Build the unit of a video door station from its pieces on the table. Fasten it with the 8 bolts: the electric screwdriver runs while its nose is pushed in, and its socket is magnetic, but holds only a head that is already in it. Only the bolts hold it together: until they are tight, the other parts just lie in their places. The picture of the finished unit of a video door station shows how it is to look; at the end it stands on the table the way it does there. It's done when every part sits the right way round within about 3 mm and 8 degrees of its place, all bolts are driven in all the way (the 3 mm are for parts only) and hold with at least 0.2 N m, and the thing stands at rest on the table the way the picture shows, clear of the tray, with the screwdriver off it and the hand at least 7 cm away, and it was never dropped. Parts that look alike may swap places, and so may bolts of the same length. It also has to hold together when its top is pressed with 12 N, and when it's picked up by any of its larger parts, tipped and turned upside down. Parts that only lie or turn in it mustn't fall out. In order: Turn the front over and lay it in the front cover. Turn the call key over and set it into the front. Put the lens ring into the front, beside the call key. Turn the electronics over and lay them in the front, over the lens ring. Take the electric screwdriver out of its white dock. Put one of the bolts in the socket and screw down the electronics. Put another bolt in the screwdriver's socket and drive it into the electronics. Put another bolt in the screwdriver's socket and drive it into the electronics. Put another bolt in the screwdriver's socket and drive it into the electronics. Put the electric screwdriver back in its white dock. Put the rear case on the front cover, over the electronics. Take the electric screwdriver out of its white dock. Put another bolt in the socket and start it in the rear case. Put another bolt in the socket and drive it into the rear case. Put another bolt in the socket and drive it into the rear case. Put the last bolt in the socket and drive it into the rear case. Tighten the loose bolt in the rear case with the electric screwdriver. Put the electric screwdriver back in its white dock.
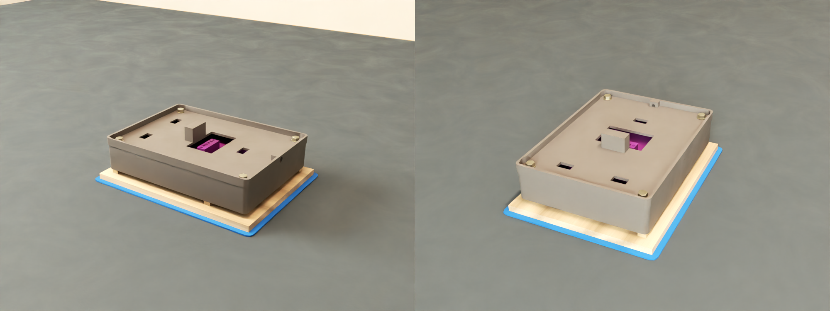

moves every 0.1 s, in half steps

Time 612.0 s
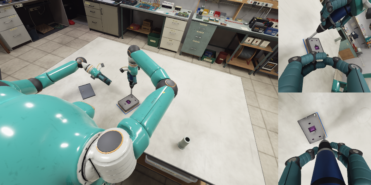C549 R499651405499600503461497592027t500477645i512521646m488521646e538597339 L463654400584543466508428431000t500505628i512496630m488497630e357643373

hold
hold
R500500500
R501488498
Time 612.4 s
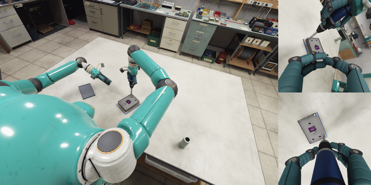C549 R499651405499600502461497592027t500477645i512521646m488521646e538597339 L463654400584543466508428431000t500505628i512496630m488497630e357643373

R497470497501496503500
R492446492505492509500
R485420485510486517500m500475489
R479416474513478525500
